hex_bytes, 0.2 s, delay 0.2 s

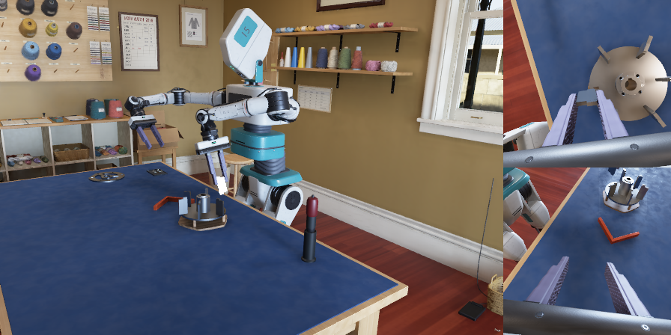R -457 413 1927, 53 71 -46, -65 0 -76, 62. L -112 468 1541, 24 96 -15, -88 15 -45, 33. Base. Camera 622, 1 26 97, 100 -3 0

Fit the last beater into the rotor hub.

8008008008008008008327CC81F8A5800800800D2C800800800
